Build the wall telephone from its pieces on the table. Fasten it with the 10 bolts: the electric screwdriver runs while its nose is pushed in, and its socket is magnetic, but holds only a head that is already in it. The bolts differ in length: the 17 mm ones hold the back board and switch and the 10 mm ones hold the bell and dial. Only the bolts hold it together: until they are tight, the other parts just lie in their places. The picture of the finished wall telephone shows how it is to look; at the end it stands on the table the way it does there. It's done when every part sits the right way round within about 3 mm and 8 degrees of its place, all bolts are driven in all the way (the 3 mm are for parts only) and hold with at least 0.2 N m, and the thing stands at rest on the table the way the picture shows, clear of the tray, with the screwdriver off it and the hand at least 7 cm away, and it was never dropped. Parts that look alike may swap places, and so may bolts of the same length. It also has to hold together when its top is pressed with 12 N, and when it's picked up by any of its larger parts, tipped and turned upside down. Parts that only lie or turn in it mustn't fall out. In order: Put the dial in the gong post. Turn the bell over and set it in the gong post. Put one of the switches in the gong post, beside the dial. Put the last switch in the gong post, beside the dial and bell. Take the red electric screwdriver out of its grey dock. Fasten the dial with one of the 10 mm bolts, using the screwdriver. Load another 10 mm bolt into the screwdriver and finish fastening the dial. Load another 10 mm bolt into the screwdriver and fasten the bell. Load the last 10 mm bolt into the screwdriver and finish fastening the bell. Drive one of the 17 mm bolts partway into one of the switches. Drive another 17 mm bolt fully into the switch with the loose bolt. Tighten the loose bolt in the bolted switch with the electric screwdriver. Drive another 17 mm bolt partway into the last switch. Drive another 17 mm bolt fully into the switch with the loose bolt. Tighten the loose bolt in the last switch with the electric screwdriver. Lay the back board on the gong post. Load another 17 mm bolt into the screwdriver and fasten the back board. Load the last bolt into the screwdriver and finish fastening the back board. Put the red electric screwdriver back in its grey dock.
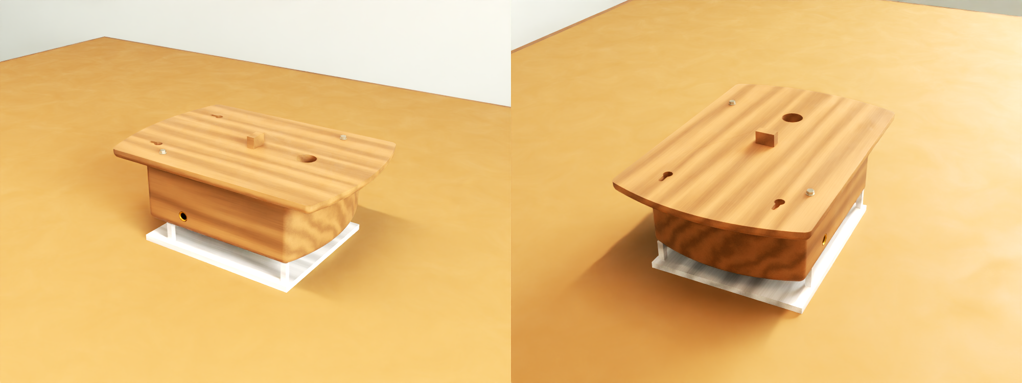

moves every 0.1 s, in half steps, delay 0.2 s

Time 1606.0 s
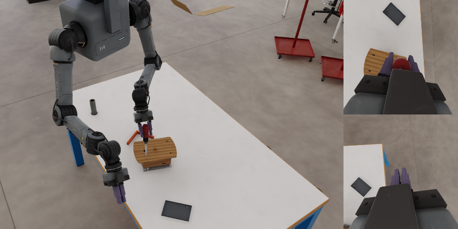C540 R457784447523578442420482443008e382750544 L475804567517587453405501469040e479761682

hold
hold
hold
hold
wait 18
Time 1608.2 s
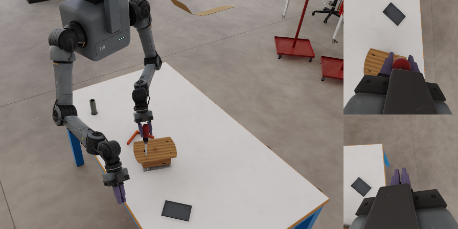C540 R457784447523578442420482443008e382750544 L475804567517587453405501469040e479761682

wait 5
L500502500
L500506500
L499508502
L500508500
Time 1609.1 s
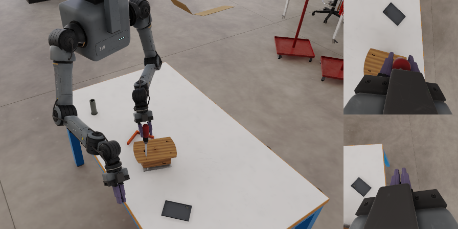C540 R457784447523578442420482443008e382750544 L475805567517587453405501469040e479761682

L502508501
L500506500
L500504500
L500504500
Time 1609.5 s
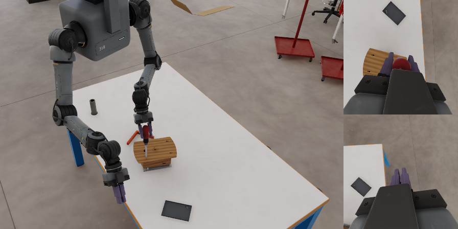C540 R457784447523578442420482443008e382750544 L475807567517587453405501469040e478761682

L501504498
L500504500
L500506500
hold
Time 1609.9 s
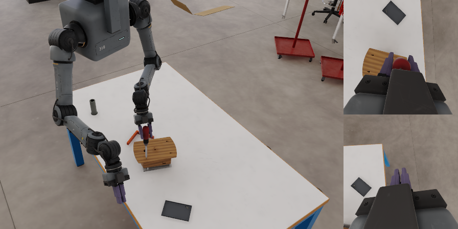C540 R458784447523578442420482443008e382750544 L475808567517587454405501469040e478761682

hold
hold
hold
hold
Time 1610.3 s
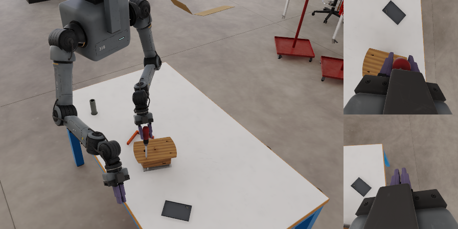C540 R457784447523578442420482443008e382750544 L475808567517587454405501469040e478761682

hold
hold
hold
hold
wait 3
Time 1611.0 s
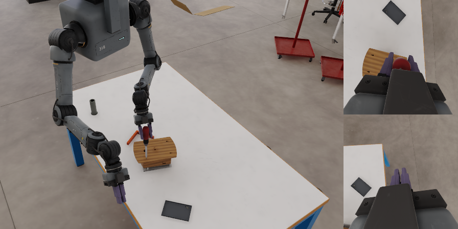C540 R457784447523578442420482443008e382750544 L475808567517587454405501469040e478761682

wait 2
L499502502
L499498502
L501496503
L499498502
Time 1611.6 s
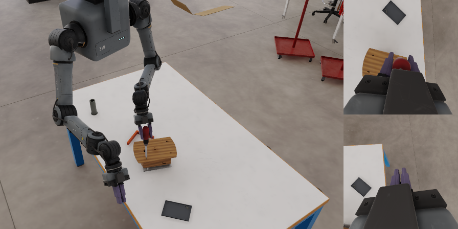C540 R457784447523578442420482443008e382751544 L475808567517587453405502469040e478761682

hold
L499498496
L502498494
L503498499
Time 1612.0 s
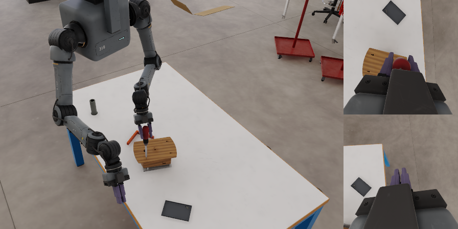C540 R457784447523578442420482443008e382751544 L475808567517587453405501469040e478761682

L503498505
L497500503
hold
L501498496
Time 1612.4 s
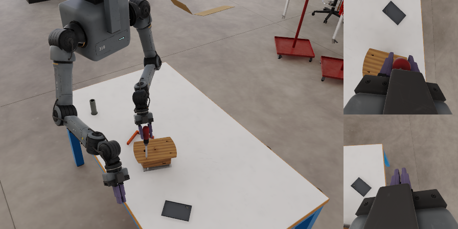C540 R457784447523578442420482443008e382750544 L475808568517587453405501469040e478761682

L505498497
L501500504
L496500505
L497500497
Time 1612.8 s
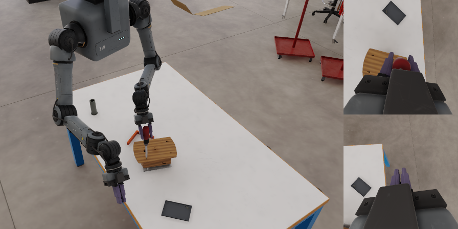C540 R457784447523578442420482443008e382750544 L475808567517587453405501469040e478761682

L500500494
L504498499
L505498506
L497500503
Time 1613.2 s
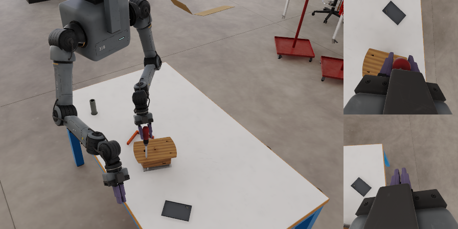C540 R457784447523578442420482443008e382750544 L475808567517587454405502469040e478761682

L494498498
L502498494
L505498497
L500500506
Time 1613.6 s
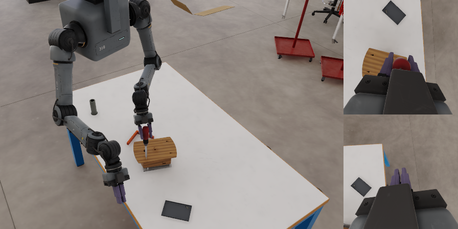C540 R457784447523578442420482443008e382750544 L475808567517587453405502469040e478761682

L498500508
L499502502
L501502496
hold
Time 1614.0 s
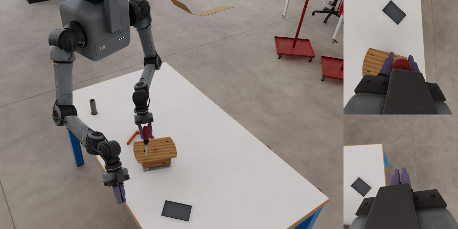C540 R457784447523578442420482443008e382750544 L475808568517587453405501469040e478761683

hold
L500498500
hold
hold
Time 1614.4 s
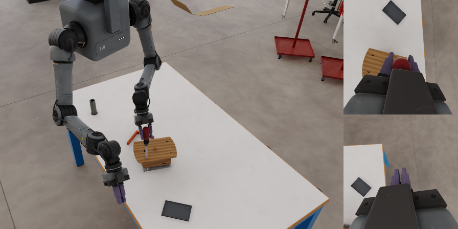C540 R457784447523578442420482443008e382750544 L475809567517587453405501469040e478761682

hold
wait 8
L500500500
L500504500
L500508500
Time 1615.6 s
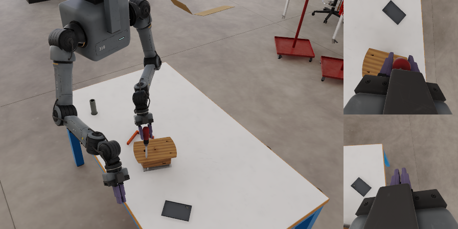C540 R457784447523578442420482443008e382750544 L475809567517587453405501469040e478761682

L500508500
L500506500
L500506500
L499510502
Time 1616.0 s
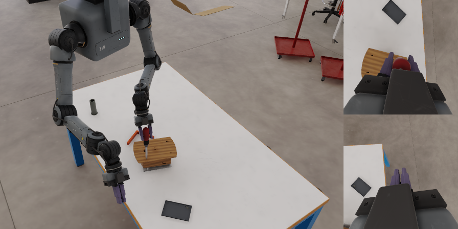C540 R457784447523578442420482443008e382750544 L475810567517587453405501469040e478761682

L499512502
hold
hold
L500508500
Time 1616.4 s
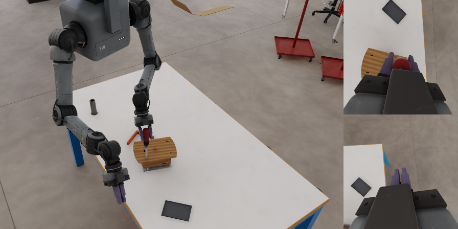C540 R458784447523578442420482443008e382750544 L475811567517587453405501468040e478761682

hold
L499508502
L499510502
hold
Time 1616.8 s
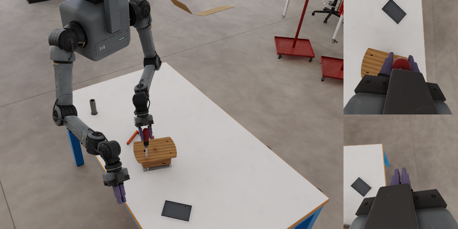C540 R457784447523578442420482443008e382750544 L475811567517587454405502469040e478761682

hold
hold
hold
hold
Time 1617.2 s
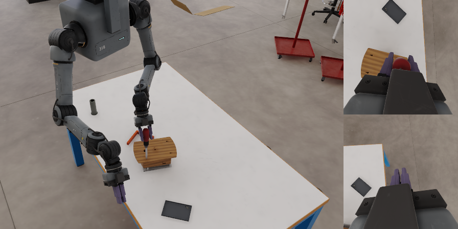C540 R457784447523578442420482443008e382750544 L475812567517587454405501469040e478761682

L497508501
hold
hold
hold
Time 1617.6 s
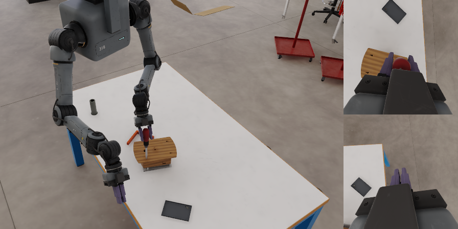C540 R458784447523578442420482443008e382750544 L475812567517587454405502468040e478761682

hold
L499510502
hold
hold
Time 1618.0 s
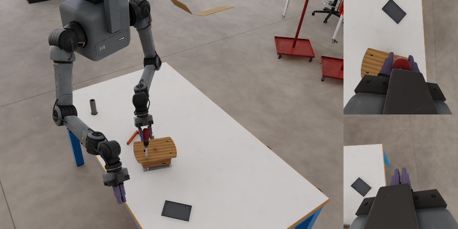C540 R458784447523578442420482443008e382750544 L475812567517587454405502469040e478761682

hold
hold
L499508502
hold
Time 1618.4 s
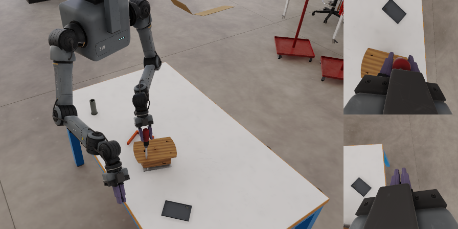C540 R458784447523578442420482443008e382750544 L475812567517587454405502469040e478761682

hold
hold
hold
L499510502
